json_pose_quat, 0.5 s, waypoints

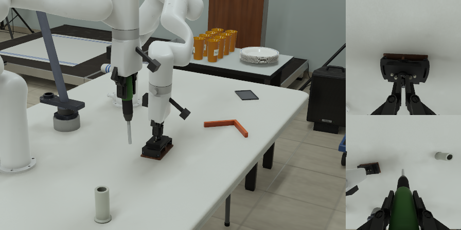R 423 -228 301, -1 0 -100, 0 -100 0, 37. L 407 -14 89, -10 10 -99, 12 -99 -11, 7. Camera 1199 -1410 786, -43 82 -37, 88 47 2
{"right": {"position": [0.423, -0.228, 0.301], "rotation": [0.001, -1.000, 0.002, 0.004], "gripper": 0.037}, "left": {"position": [0.407, -0.014, 0.089], "rotation": [0.051, -0.995, -0.064, 0.048], "gripper": 0.007}}

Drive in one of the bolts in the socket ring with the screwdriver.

{"right": {"position": [0.422, -0.228, 0.303], "gripper": 0.000}, "left": {"position": [0.403, -0.010, 0.089], "rotation": [0.003, -0.998, -0.063, 0.004], "gripper": 0.000}}
